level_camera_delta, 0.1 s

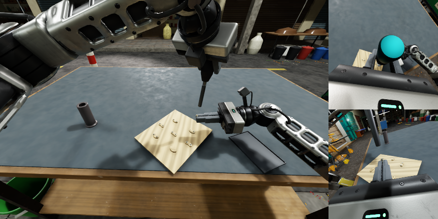R 123 286 325, -99 15 8, 9 1 100, 2. L 119 111 334, 44 71 56, 79 0 -61, 34. Base. Camera 381, 0 61 80, 100 0 0

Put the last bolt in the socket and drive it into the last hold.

R503487503502496509502 L500501499500500500466 B500500500
